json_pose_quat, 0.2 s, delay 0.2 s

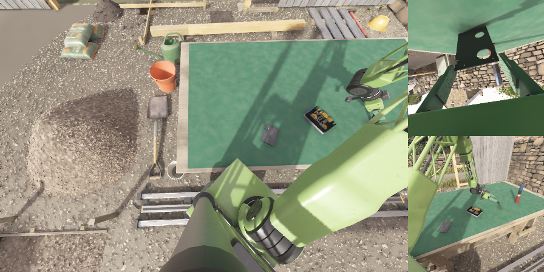R 886 -119 112, 40 -75 -53, 88 47 0, 85. Base. Camera -21 235 713, 25 26 -93, 72 -69 0
{"arm": {"position": [0.886, -0.119, 0.112], "rotation": [0.418, 0.449, 0.749, -0.250], "gripper": 0.085}, "base": [0.000, 0.000, 0.000]}

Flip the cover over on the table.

{"arm": {"position": [0.868, -0.088, 0.081], "rotation": [0.375, 0.462, 0.772, -0.225], "gripper": 0.076}}
